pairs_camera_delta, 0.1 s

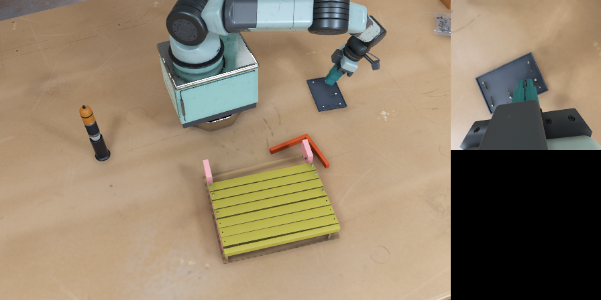R 354 -238 1679, -39 55 74, 7 -78 62, 6. Camera 1219, -5 -62 -78

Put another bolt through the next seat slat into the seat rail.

position x=-2 y=+1 z=-2 rotation rx=+1.3 ry=+11.7 rz=+15.0 grip=-2
